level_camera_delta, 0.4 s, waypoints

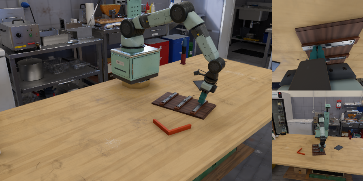R 364 611 1279, -22 97 14, -54 0 -84, 6. Camera 647, 0 40 92, 100 0 0

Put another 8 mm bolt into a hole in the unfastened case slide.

R502496500500500500499
